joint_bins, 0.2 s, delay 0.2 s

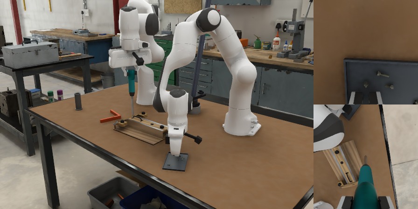R joints 42 20 -1 87 0 73 -34, 559 78 365, 0 0 -100, 97 -26 0, 35. L joints 49 31 -35 140 52 22 -86, 509 317 27, 0 0 -100, 81 58 0, 9. Camera 1456 1134 686, -67 -67 -33, -70 71 -1

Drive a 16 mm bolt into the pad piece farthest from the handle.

128 128 128 128 128 128 128 1 127 129 129 127 129 128 127 30
